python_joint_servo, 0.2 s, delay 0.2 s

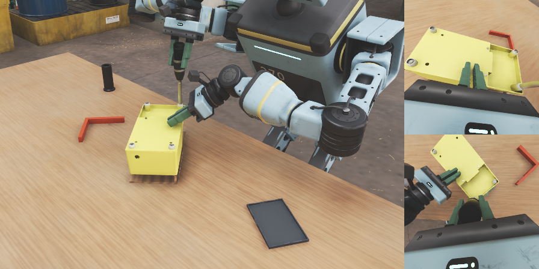R joints 137 45 -71 127 -84 99 -112, 438 -160 255, 35 9 -93, 25 -97 0, 32. L joints 112 21 -84 115 -144 61 57, 530 -87 126, 58 -58 -57, -71 -71 0, 8. Torso joints 306. Base. Camera 1160 668 656, -61 -61 -51, -71 70 0
right.servo_j([2.396, 0.791, -1.239, 2.211, -1.467, 1.731, -1.954])
right.gripper.move(0.032)
left.servo_j([1.947, 0.358, -1.461, 2.001, -2.505, 1.067, 0.998])
left.gripper.move(0.008)
torso.move(0.306)
base.move(0.000, 0.000, 0.000)

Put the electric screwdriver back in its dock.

right.servo_j([2.414, 0.781, -1.225, 2.184, -1.441, 1.752, -1.962])
right.gripper.move(0.000)
left.servo_j([1.946, 0.356, -1.468, 1.993, -2.493, 1.071, 0.994])
left.gripper.move(0.009)
